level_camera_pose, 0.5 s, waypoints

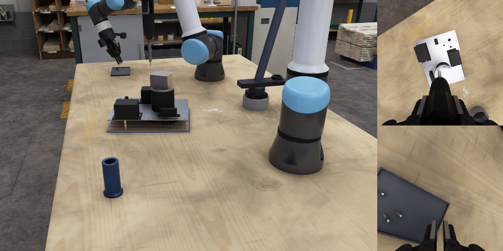R -352 432 1755, 40 89 -21, 53 -41 -74, 8. L -126 114 1155, -1 100 2, 28 -1 96, 34. Camera 510, 0 41 91, 100 0 0
R412608689540589479553459426008 L469529539499600502528499596034

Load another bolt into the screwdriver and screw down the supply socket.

R405611709527596501512497401009 L471541535499600501528499596024
